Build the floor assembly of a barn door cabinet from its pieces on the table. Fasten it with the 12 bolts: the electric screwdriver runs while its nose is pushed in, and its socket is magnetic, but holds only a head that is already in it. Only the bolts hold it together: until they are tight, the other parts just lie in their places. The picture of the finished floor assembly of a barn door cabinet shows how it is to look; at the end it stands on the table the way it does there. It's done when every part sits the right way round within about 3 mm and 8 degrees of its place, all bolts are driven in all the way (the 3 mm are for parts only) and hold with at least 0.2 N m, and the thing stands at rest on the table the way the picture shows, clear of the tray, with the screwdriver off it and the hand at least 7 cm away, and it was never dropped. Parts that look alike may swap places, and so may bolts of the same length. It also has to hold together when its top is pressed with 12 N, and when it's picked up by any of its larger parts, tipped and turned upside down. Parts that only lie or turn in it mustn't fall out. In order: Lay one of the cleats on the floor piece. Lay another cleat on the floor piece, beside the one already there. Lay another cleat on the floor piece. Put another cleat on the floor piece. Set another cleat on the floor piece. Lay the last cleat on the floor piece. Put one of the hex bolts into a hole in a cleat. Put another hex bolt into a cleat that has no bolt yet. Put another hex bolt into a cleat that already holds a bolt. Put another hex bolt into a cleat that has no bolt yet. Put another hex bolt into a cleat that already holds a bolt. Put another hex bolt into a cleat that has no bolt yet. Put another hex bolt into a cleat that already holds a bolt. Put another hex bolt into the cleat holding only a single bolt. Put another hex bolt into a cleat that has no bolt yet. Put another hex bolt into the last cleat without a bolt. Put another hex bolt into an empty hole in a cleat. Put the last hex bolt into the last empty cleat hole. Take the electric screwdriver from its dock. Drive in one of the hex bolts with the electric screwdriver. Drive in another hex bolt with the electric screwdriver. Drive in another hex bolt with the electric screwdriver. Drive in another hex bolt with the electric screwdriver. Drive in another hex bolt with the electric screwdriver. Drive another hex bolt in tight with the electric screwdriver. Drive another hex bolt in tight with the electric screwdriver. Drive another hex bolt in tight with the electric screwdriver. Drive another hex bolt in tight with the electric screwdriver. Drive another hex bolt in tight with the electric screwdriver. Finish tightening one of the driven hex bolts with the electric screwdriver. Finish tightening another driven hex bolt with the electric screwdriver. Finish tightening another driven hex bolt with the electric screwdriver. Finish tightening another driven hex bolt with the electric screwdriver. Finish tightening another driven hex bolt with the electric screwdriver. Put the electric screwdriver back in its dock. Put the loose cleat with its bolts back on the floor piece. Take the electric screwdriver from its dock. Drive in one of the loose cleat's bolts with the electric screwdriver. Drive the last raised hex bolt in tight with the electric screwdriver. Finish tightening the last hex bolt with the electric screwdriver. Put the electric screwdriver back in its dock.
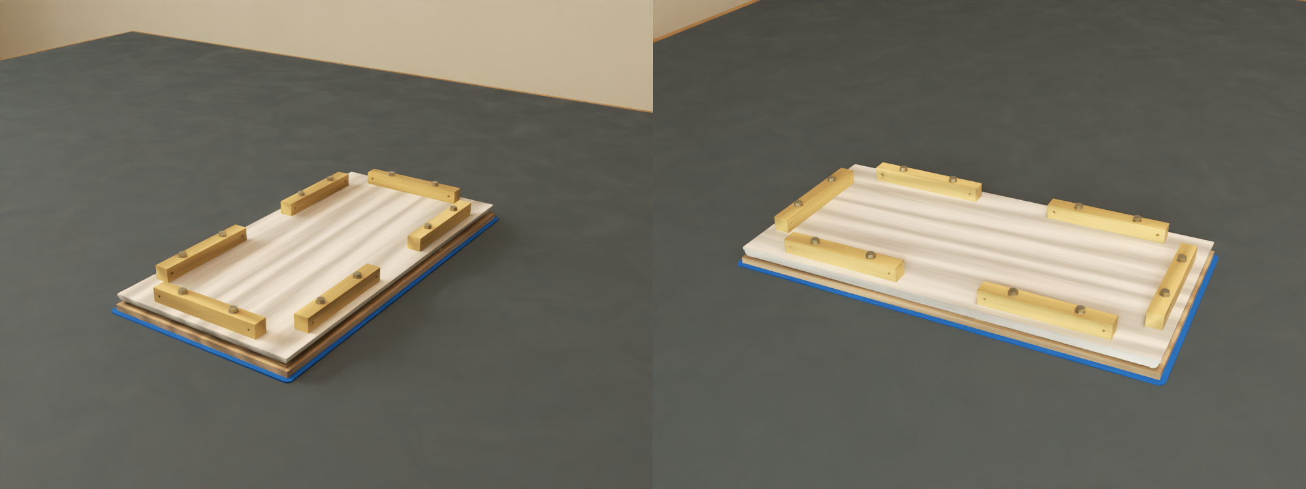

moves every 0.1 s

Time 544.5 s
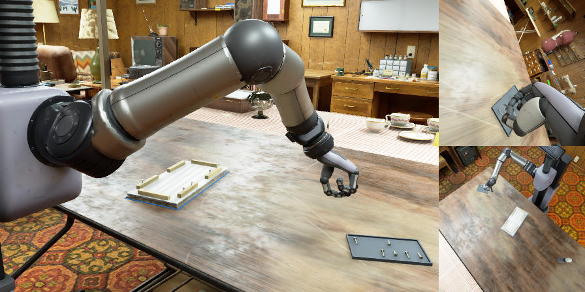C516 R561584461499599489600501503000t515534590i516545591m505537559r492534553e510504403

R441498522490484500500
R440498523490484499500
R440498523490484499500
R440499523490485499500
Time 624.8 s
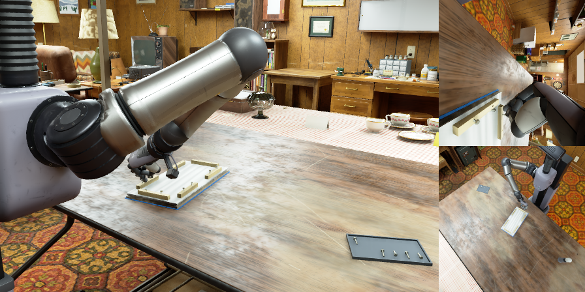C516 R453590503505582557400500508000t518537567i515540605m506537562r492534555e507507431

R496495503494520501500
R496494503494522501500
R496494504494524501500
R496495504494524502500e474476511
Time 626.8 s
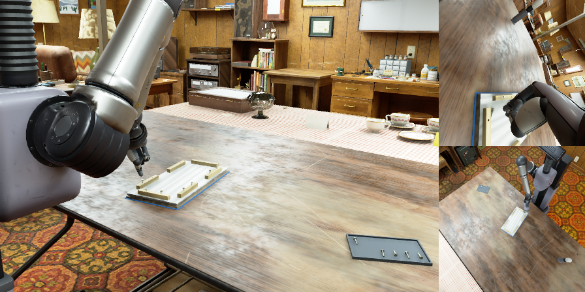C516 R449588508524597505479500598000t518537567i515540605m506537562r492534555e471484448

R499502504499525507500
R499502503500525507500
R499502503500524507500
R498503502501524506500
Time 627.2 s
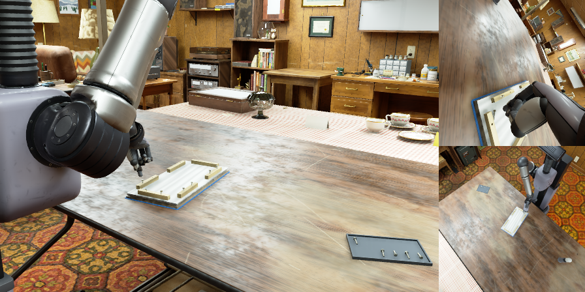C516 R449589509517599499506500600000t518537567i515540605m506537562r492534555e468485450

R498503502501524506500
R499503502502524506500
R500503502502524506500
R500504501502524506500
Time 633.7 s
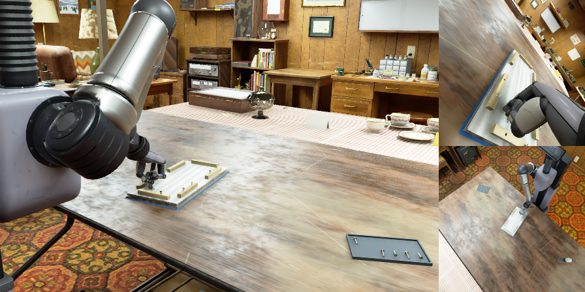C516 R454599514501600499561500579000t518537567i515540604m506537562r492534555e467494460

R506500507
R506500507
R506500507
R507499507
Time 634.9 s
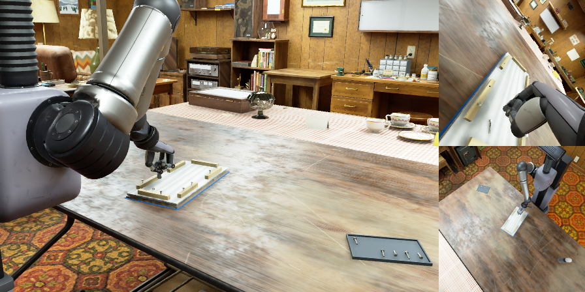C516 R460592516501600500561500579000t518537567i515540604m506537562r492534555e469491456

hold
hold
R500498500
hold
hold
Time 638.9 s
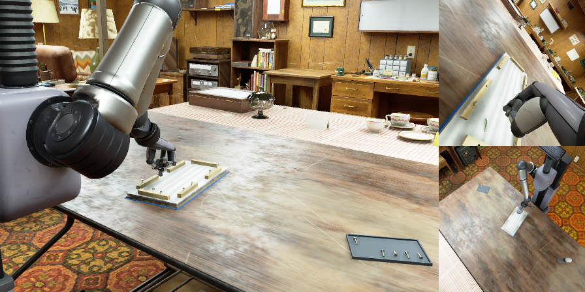C516 R461591516501600499561500579000t518537567i515540604m506537562r492534555e470489455

hold
hold
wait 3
Rt500500501i500502501
Rt499500509i498510503
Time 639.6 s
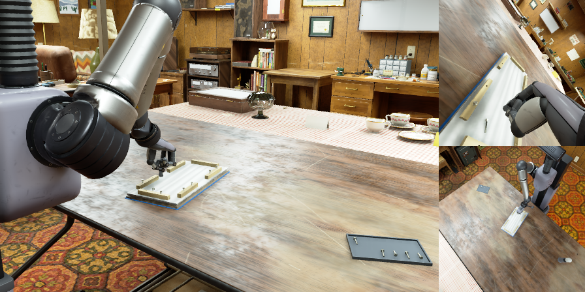C516 R461591516501600499561500579000t518537568i515541605m506537562r492534555e470490455

Rt498490528i498527504
Rt496467535i498537501
Rt496457526i500538497
Rt497463510
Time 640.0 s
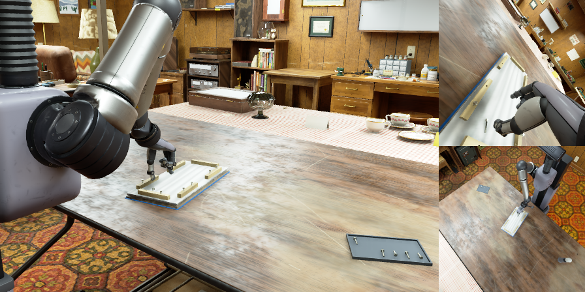C516 R461591516501600499561500579034t514511604i512577607m506537562r492534555e470490455

Rt498479499
hold
Rt500496499
Rt500501500i499498500
R499499500501498500500t500509500i499490498
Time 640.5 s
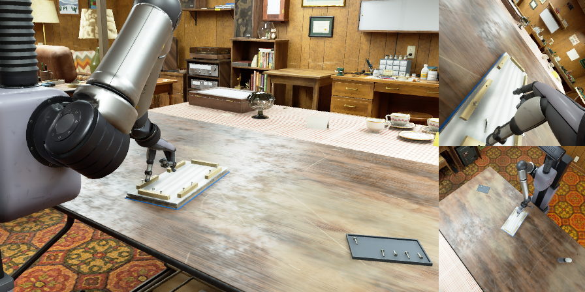C516 R461591516501600499561500579060t513490603i513588604m506537562r492534555e470490455

R499498500501496500500t500512495i500484490
R499497500500491500500t500514489i500485487
R500496500500486500500t500511488i500490490
R500496499500481500500t501511491i501490496
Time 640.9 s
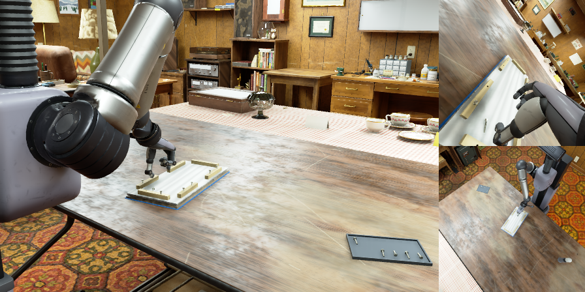C516 R461591516501600500555500583033t513507595i513569592m506537562r492534555e471489454

R499496499500478501500t501511496i501490499
R498496499500476501500t501510498i502488500
R498496500500475501500t501511499i501488500
R498497500500475500500i501492500
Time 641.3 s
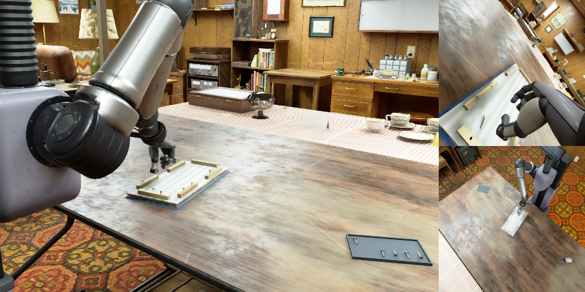C516 R461590516500600500536500593017t514518591i514557592m506537562r492534555e476488450

R498498500500475500500i501494500
R498499499500475500500t500506500
R498499499500475501500t500505500i500499499
R497499500500475501500t500501498i501494497m500500499r500500499
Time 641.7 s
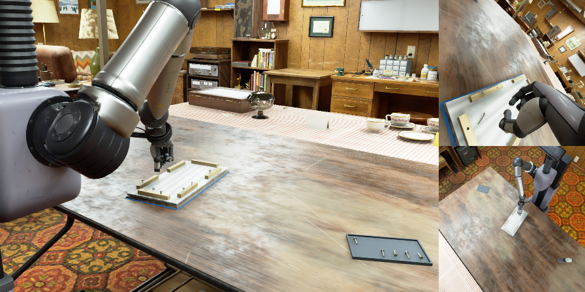C516 R460589516500600500510500600005t514526591i515550592m506537562r492534555e480489448

R498500500500475501500t501507496i502488494m500500497r500500498
R497501500500475501500t502513492i503484490r500500497
R497502500500475500500t502514493m500500497
R497502499500476500500t499499503i498508504m500500502r500500502
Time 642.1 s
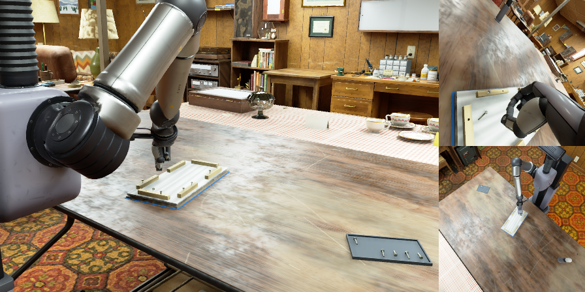C516 R459589516499600500479500598000t515532587i517541588m506537559r492534553e482490447

R497503500500476500500
R497504499500476501500m500500502
R498504500500475501500t500498501m499500501
R498504500500475501500
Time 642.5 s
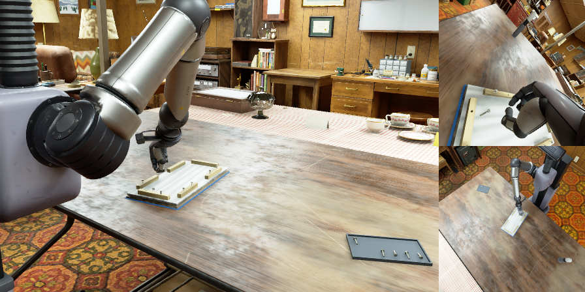C516 R459591515499600500454500589000t514531590i515549592m505537562r492534555e484492448

R498504500500475500500m500500501
R497505499499475500500
R496506499499475500500e498509512
R496506499499475500500
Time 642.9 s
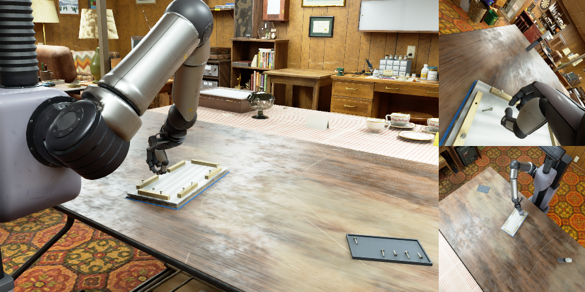C516 R458592515498600499432500574000t514530590i515549592m505537562r492534555e485495451

R496506500500475500500
R497506500500476500500
R497506500500476501500
R497506499499476501500
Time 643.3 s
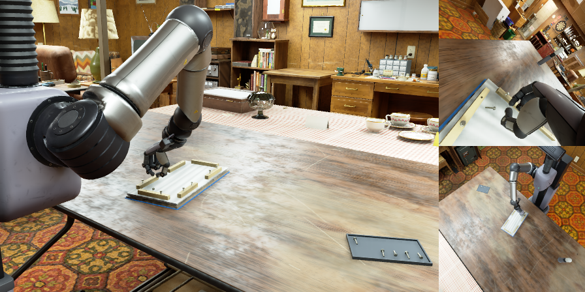C516 R458594515499600498415500553000t514530590i515549592m506537562r492534555e484498454

R497506499499475500500
R498506499499475500500
R498506499500475500500
R498506500500476500500
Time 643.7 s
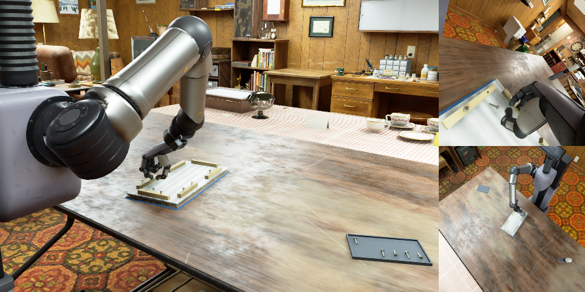C516 R457596515499600497404500528000t514530590i515549592m506537562r492534555e484503458

R498506500500477500500e493514514
R498505500500480500500
R498504500499484500500
R499502500499489500500
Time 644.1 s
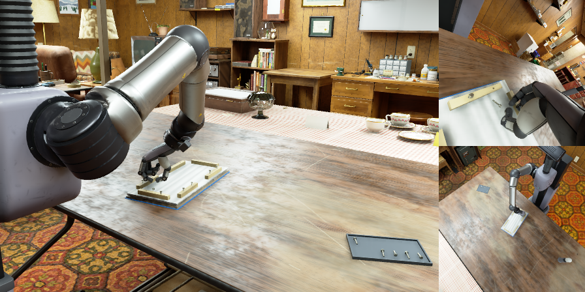C516 R457598515499600497400499506000t514530590i515549592m506537562r492534555e482507462

R499501500
hold
hold
hold
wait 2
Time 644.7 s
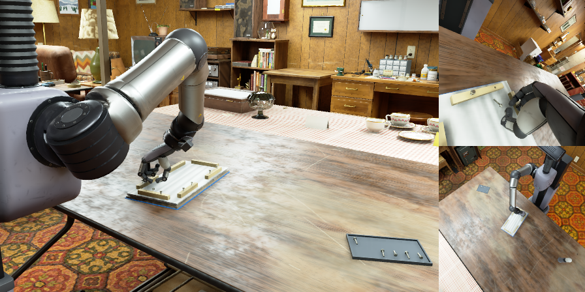C516 R457598515499600496400499501000t514530590i515549592m506537562r492534555e482508463

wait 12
R499500499
R499502496
R499504493501499500500
R499506490501498500500
R499508489
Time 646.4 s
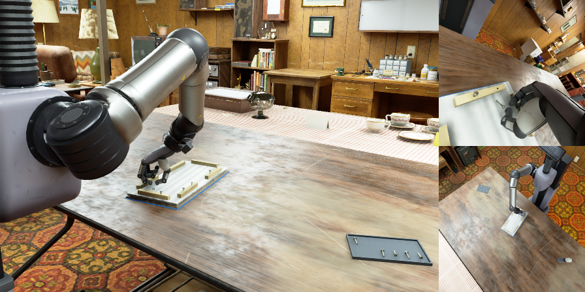C516 R457599514499600497400499500000t514530590i515549592m506537562r492534555e482508463

R499509490500498500500
R499508493
R499507496
hold
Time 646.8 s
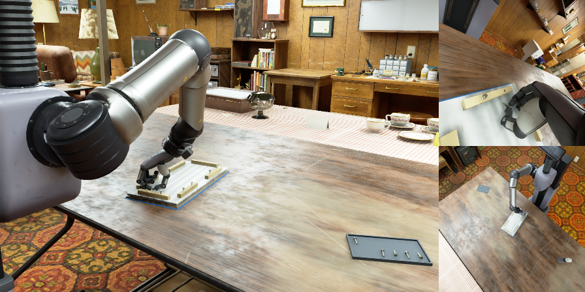C516 R456602511499600497400499498000t514530590i515549592m506537562r492534555e483509463

hold
R500501499
Rt500505500i500495500
hold
hold
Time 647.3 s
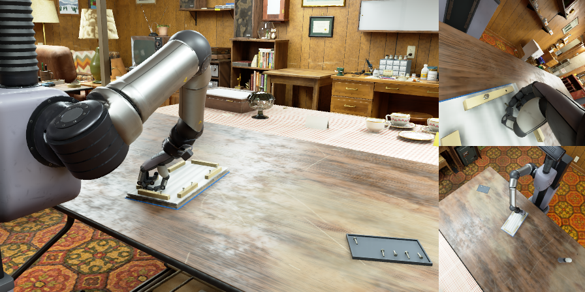C516 R456603511499600497400499498000t514533590i516545591m506537562r492534555e484509463

Rt500499500i500500501
Rt500500499i500499500m500500499r500500499
R499500500m500500498r500500498
hold
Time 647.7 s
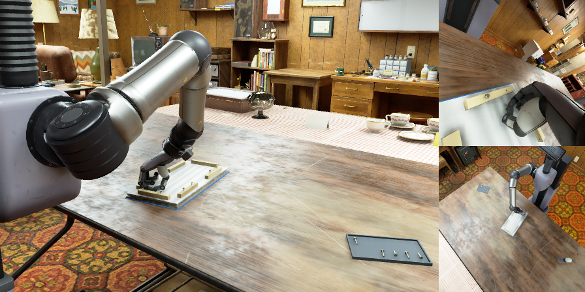C516 R457603511499600497400499498000t514533590i516544591m506537562r492534554e484509463

Rm500500498
Rr500500499
hold
R500498500
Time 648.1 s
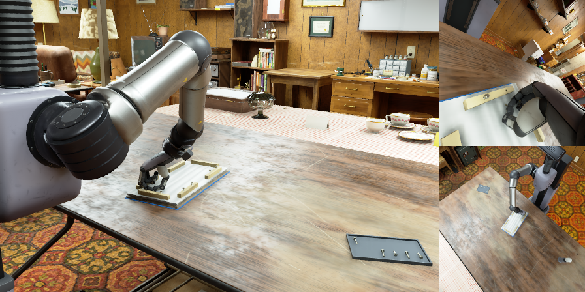C516 R456603511499600497400499498000t514534589i516544591m506537560r492534553e484509463

R500495500m500500499
R500491499
R499489500
R499489500
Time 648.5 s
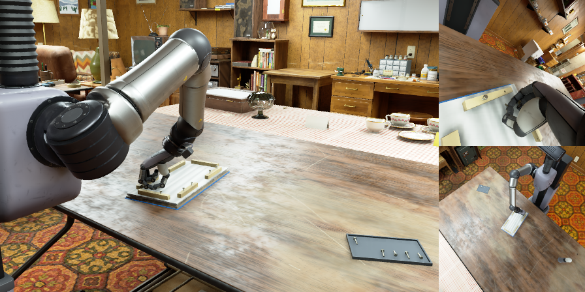C516 R457601511499600497400499498000t514534589i516544591m506537559r492534553e484508462

R499491500
R499494500
hold
hold
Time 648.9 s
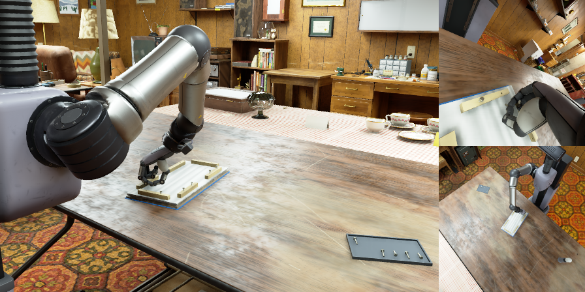C516 R457599511499600497400499498000t514534589i516544591m506537559r492534553e483506461

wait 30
R499498500
R499494499
R499489498
R497484494
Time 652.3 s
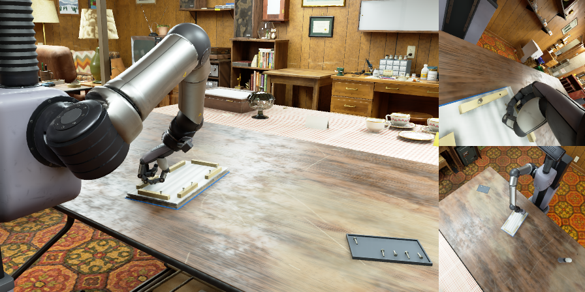C516 R456597511499600497400499498000t514534589i516544591m506537559r492534553e483506461

R494481486
R489482477
R484486467
R480492460e499475479
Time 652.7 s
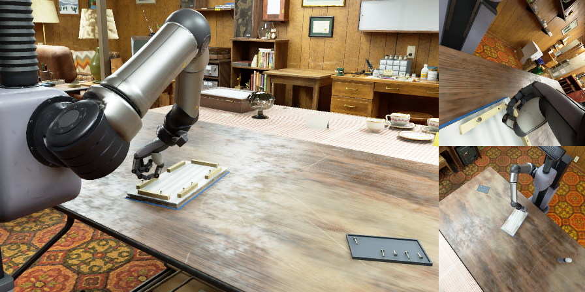C516 R453592504499600497400499498000t514534589i516544591m506537559r492534553e483499456

R478498456
R479506458
R483516464
R487524473
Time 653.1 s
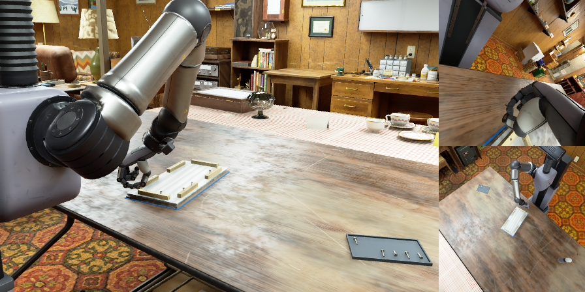C516 R447594491499600497400499498000t514534589i516544591m506537559r492534553e484494451

R491530482
R493531489
R496526495
R498519497
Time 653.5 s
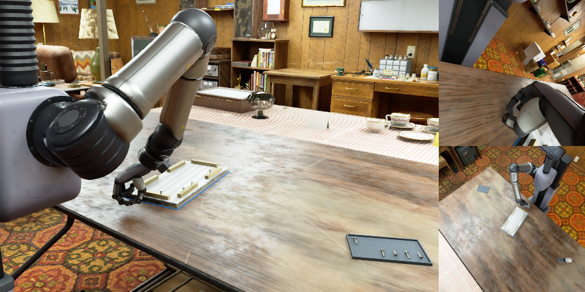C516 R445603488499600497400499498000t514534589i516544591m506537559r492534553e486499454

R499512499
hold
R500503500
hold
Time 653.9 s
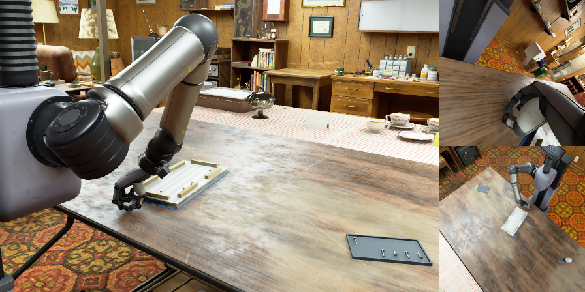C516 R445606488499600497400499498000t514534589i516544591m506537559r492534553e487502455

R500500500
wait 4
Rt500499501i500502500m500500501r500500501
Rt500497501i499504500m500500503r500500502
Rt500496501i499505500r500500503
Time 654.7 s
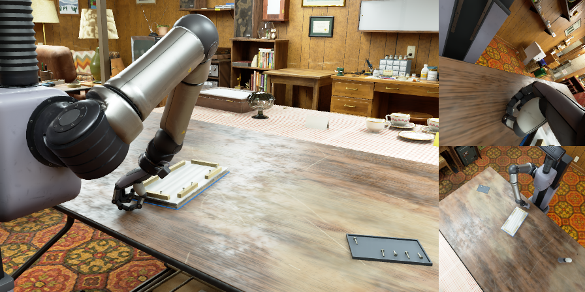C516 R445606488499600497400499498000t514532590i516546591m506537561r492534554e487502455

Rm500500503
hold
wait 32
R499498500
R499496500499500499500
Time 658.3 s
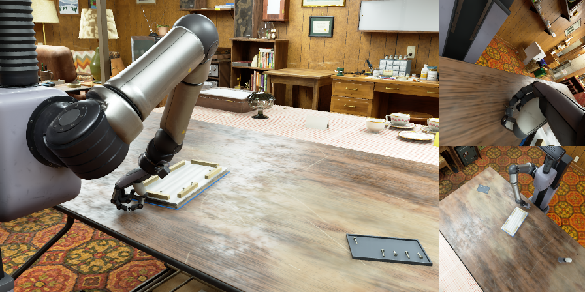C516 R445606488499600497400499498000t514530590i515549591m506537563r492534556e487502455

R499492502496500499500
R499490505493500499500
R499490510489500500500
R499492512485500500500
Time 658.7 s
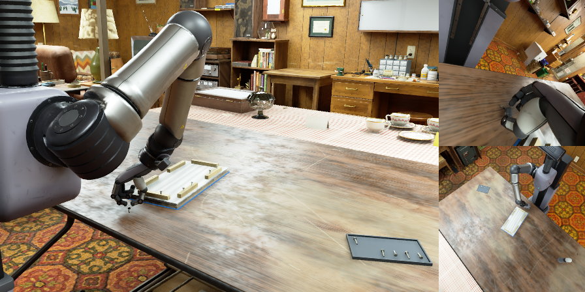C516 R445603489500599489400500498000t514530590i515549591m506537563r492534556e484500456

R499495512486500500500
R500498510488500500500
R500499506e488505510
R500499503496500499500
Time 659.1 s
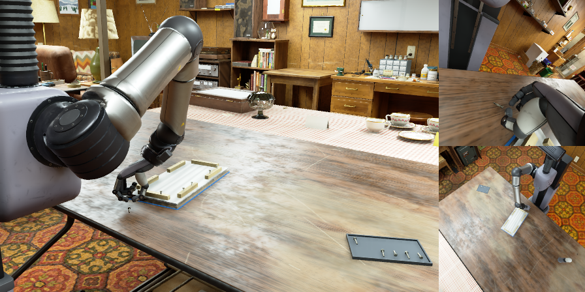C516 R445602492500597477400499498000t514530590i515549591m506537563r492534556e480502461

hold
hold
R499500500500500500500
hold
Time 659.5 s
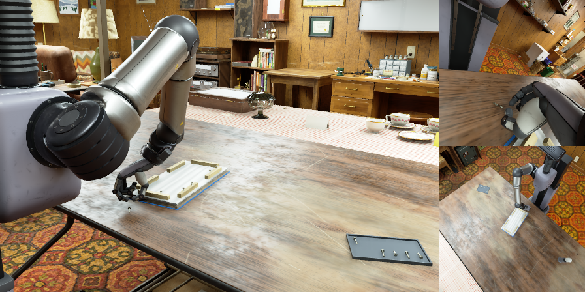C516 R445602492500597476400500498000t514530590i515549591m506537563r492534556e478502462

hold
hold
hold
hold
R500499500
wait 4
R499500499
R499501497500497500500
R499503495500494500500
